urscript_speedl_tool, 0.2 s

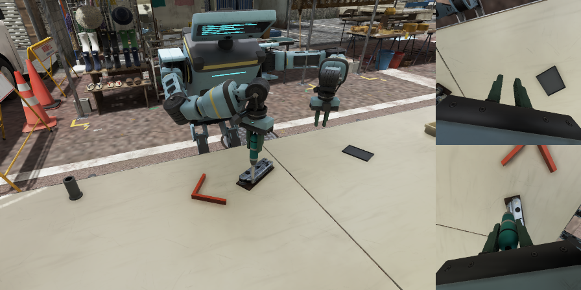R 117 473 751, 0 100 -1, -74 0 67, 31. L 451 520 1011, 0 100 -1, 99 0 -12, 24. Base. Camera 1413, -2 52 85, 100 3 0

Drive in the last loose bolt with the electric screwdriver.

speedl(in_tool([0.000, 0.000, 0.000, 0.00, 0.00, 0.00]), a=5) # right
rq_move(254) # right
speedl(in_tool([0.000, 0.000, 0.000, 0.00, 0.00, 0.00]), a=5) # left
rq_move(200) # left
set_base([0.000, 0.000, 0.00])
